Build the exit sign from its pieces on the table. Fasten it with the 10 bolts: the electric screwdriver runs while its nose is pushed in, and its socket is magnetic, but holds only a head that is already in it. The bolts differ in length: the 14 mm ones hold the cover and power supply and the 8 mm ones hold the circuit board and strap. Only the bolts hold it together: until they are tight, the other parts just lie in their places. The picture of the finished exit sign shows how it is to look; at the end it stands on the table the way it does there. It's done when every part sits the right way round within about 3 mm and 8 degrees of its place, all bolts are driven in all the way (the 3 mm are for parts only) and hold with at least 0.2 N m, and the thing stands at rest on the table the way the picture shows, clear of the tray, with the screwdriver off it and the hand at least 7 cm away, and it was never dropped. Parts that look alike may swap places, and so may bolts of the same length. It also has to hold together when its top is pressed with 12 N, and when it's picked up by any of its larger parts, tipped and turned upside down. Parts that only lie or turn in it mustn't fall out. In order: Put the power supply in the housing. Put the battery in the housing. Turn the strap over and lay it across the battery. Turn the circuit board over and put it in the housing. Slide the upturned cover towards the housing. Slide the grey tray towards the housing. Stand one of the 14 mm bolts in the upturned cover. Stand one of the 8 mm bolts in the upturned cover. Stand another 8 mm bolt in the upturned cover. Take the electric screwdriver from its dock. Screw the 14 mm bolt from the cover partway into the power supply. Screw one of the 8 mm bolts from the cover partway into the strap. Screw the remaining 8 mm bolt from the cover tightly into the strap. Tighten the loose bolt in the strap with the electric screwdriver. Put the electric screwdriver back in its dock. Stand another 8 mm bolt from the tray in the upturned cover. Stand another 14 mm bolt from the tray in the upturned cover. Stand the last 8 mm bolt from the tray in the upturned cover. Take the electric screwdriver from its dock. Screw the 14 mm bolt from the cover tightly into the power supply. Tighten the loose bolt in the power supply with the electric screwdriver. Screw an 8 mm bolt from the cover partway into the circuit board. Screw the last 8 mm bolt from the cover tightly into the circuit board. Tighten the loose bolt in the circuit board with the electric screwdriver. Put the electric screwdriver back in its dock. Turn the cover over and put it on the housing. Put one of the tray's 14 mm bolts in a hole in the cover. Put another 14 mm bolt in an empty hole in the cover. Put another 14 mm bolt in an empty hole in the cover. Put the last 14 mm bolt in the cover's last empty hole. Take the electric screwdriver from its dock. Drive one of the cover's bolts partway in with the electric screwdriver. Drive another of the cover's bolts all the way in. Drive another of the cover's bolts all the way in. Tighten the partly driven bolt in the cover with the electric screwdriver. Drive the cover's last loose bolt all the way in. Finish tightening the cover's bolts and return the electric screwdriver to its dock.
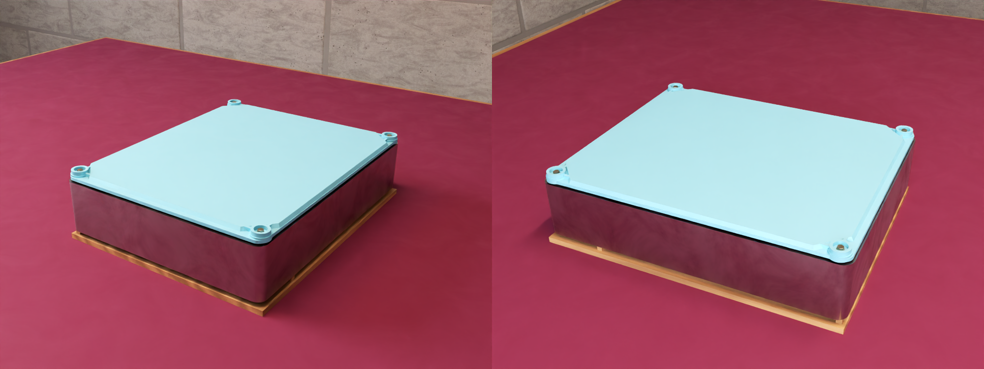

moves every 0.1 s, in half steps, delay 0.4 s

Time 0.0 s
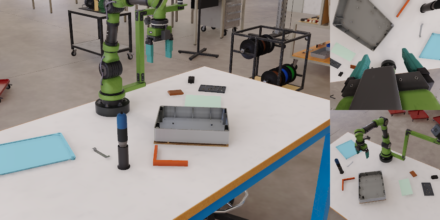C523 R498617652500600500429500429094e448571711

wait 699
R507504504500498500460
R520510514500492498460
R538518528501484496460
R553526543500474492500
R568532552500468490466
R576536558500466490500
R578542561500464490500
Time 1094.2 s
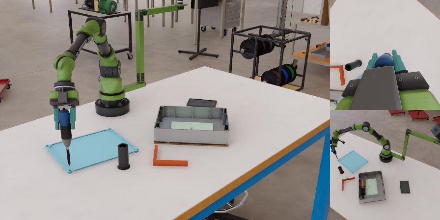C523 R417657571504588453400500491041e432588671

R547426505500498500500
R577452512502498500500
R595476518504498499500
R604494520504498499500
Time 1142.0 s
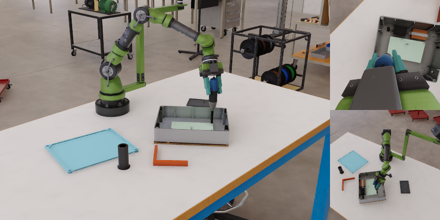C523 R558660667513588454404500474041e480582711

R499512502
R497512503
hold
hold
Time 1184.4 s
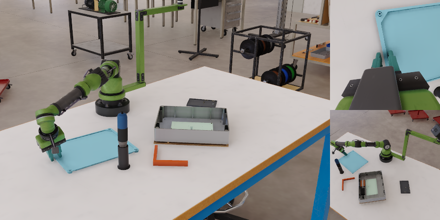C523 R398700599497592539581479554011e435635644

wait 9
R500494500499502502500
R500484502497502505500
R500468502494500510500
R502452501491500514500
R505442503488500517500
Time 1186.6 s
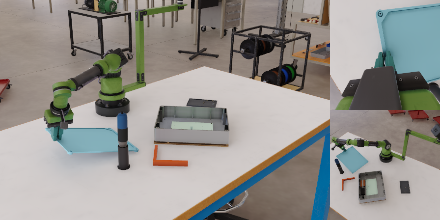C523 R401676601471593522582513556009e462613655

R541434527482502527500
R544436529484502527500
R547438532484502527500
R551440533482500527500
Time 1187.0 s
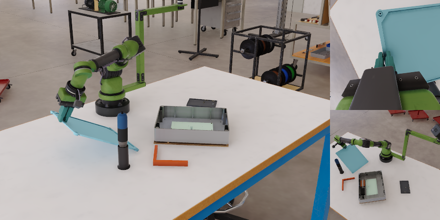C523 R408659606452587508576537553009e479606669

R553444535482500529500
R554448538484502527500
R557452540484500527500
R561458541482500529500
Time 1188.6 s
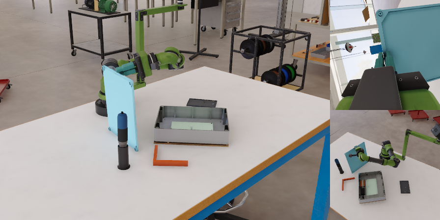C523 R460627641405519476516598511009e517647728

R507502504499500502500
hold
hold
hold
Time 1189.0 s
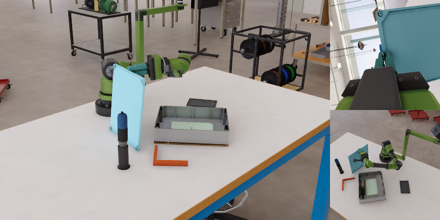C523 R468627647403507475506600504009e516654732

hold
hold
hold
hold
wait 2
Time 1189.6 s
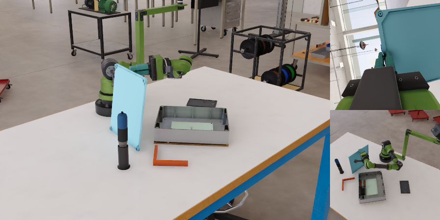C523 R468627647403505475505600503009e516655732

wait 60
R502502500501500498517
R500502500
R498502500503500495500
R498500499504500493500
R498498499504500493500
R498498499504500493500
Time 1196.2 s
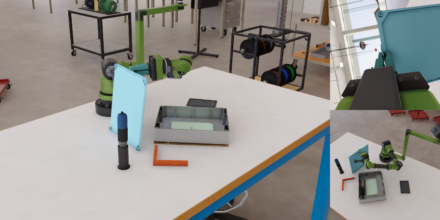C523 R468627647403506476505600504009e516654732

R498498499506498492500
R498498499512498483500
R498500499518498473500
R498500499521496466500
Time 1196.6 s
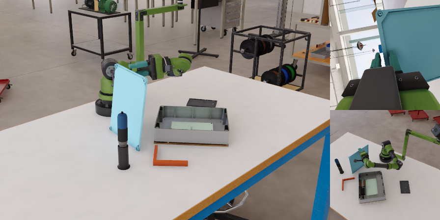C523 R468627647404511476510599506026e516651732

R497500497524494461500
R497500497523492458500
R495504495520490456500
R497506495518490457500e477428489
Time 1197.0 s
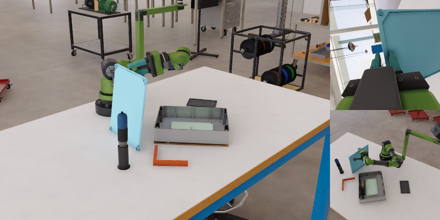C523 R467627646407528476525595517026e515638732

R499506494518490457500e477438483
R501504494516490457500
R503506495516490455500
R503508497516492455500
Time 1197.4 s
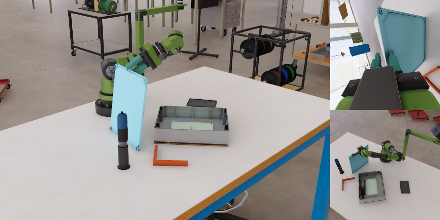C523 R467628645423560478551579534026e511619730

R506510499514492454500
R506510499512494454500
R506508501512494456500
R506506501510496465500
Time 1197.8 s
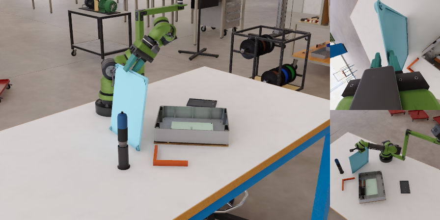C523 R467629644448584483570553547026e503604727

R504502499507496476500
R500500500505498486500
hold
R500500500
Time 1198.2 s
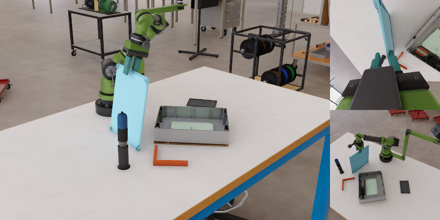C523 R468631644480597490581523554026e493593724

hold
hold
hold
R500500500500500500473
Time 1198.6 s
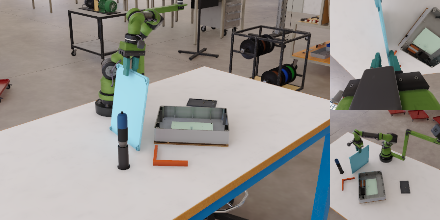C523 R468631644488599493582514556026e491590723

hold
hold
hold
hold
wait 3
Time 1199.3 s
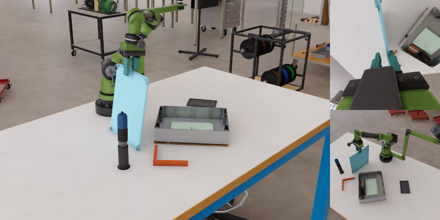C523 R468631644488599492582514556011e491590723

hold
hold
hold
hold
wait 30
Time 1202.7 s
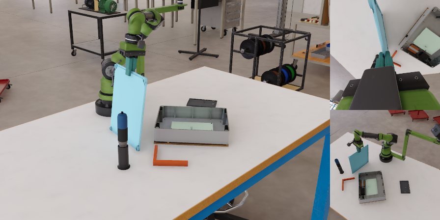C523 R468631644488599492582515556006e491590723

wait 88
R502494501
R505484503
R505466503
R503450503
R503438503500500498500
R505430503501500496500
R511430502503496495500
R521440501501486496500
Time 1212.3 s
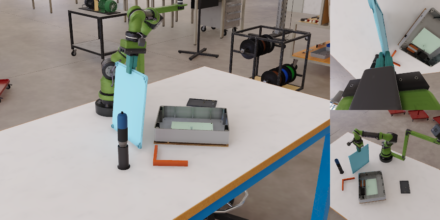C523 R469626645488599493582514556006e488588723

R533458502499474496500
R548480505500460498500e492496508
R557496507500452500500
R562500508500452500500
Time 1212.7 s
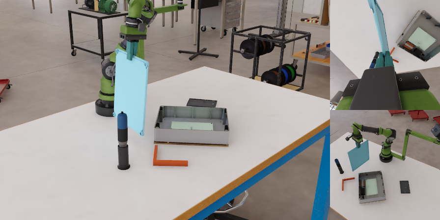C523 R471612646491599495581511558006e480582721

R560498510504452499500
R560498510505450497500
R560498508507450496500
R560498508505452497500
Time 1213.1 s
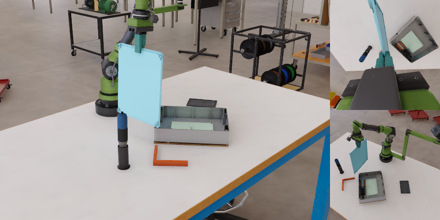C523 R482609647494599492560510580006e478581723

R560498508504452499500
R560498508502450500500
R558498509500450500500
R560498510500452498500
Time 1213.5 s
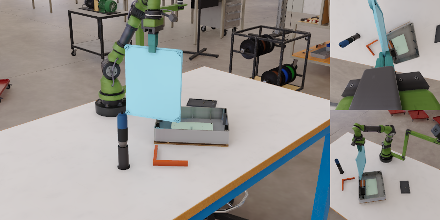C523 R495608649498600495526505596006e475579720

R556500511500454498500
R547500509500460500500
R538500505500468500500
R526498504500478500500
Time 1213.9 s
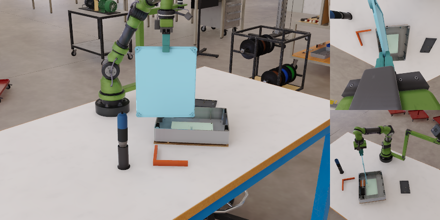C523 R508608651499600496489504599006e476580717

R515498503500486500500
hold
hold
hold
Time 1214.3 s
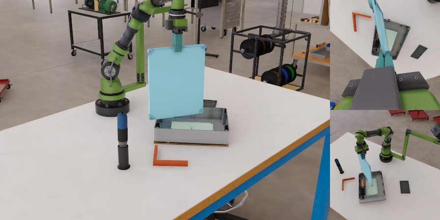C523 R518609652501600496462504592006e478581714

hold
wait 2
Re484492494
Re474488488
Re474488486
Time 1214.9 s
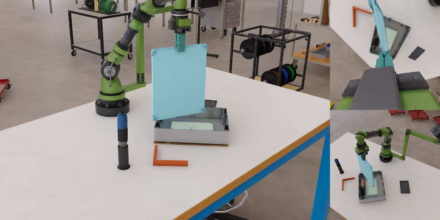C523 R519609652501600496458504591006e478581714

Re476490487
Re478492487
Re480492486
hold
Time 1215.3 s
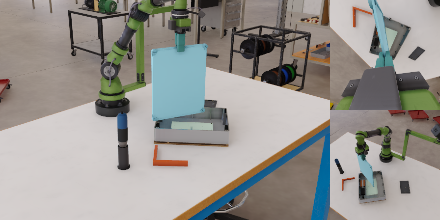C523 R519609652501600496458504591006e474579712

Re490496492
hold
hold
hold
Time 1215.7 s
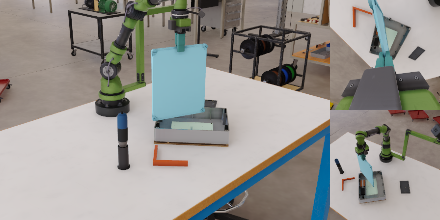C523 R519609652501600496459504591006e471578710

R500498500
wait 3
R504498501500496500500
R511498502500490500500
R521498503500482500500
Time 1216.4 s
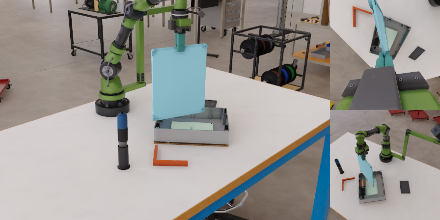C523 R519608652501600496458504591006e470577709

R532498505500474498500
R538498505498468499500
R543498506498464499500
R547500505498462499500
R547500505497462497500
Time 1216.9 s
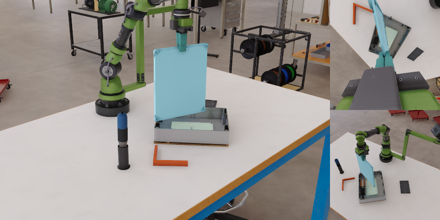C523 R522608653501600497450504586006e472579708

R545500506497462495500
R545498508494462493500
R545498508494462491500
R547502509496462491500
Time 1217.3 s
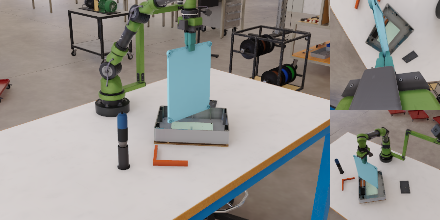C523 R532608654504600496428506569006e478583705

R545504508496464491500
R545506508498464490500
R543506506498466490500
R536508504498470492500
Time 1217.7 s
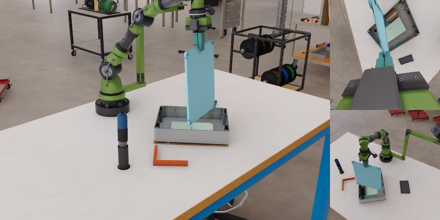C523 R542609656511599494412513545006e481585703

R528506504499476494500
R521502503499482496500
R513502503497490497500
R505500503
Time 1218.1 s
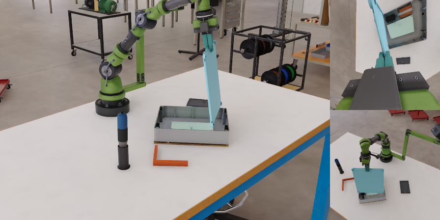C523 R551610657519598496404520520006e484588700

hold
hold
hold
hold
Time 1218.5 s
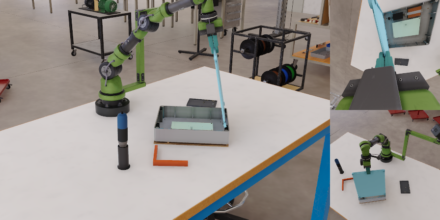C523 R555611658522597497403522509006e485589700

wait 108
R502498500
R506500499
R509504496
R512506497502498500500
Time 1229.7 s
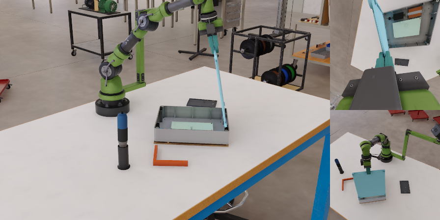C523 R555611658522597497403522509006e485589700

R512506497
R508504498
R504504499
R502504500
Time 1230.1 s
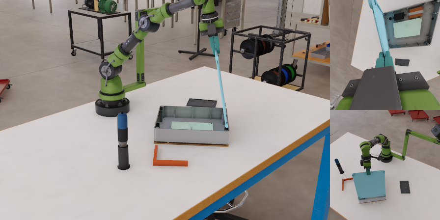C523 R557612657522597498403522509006e487591698

R500504500
R500504500
R500504502
R500506500
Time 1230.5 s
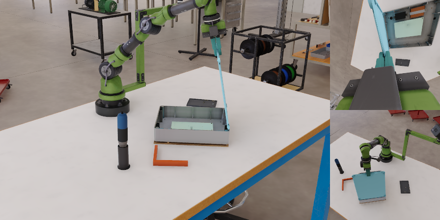C523 R558614657522597498403522509006e488592697

hold
R502498500
hold
hold
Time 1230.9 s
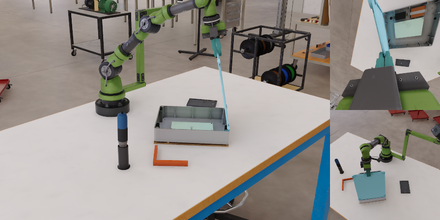C523 R558614657522597498403523509006e487591698

hold
hold
hold
hold
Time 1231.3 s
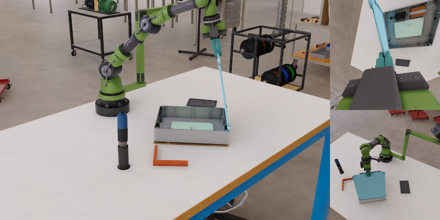C523 R558614657522597498403522509006e487592698

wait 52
R500500500500500500520
hold
hold
hold
hold
hold
hold
hold
hold
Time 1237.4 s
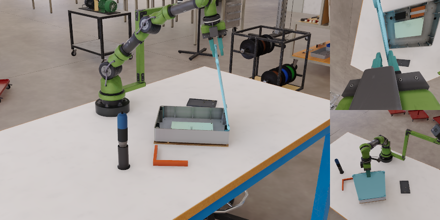C523 R558614657522597498403522509026e487592698

hold
R498502500
R486504501499500496500
R474506502499500494500
R462510503500502490500
R453514503499502486500
R452514505498500482500
R450516506499500480500
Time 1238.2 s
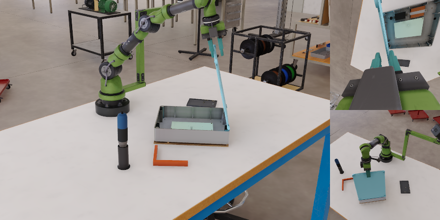C523 R556615657524597497403524508026e482586702

R446520507501498477500
R444524507503498477500
R446526505505496476500
R445530503505496476500
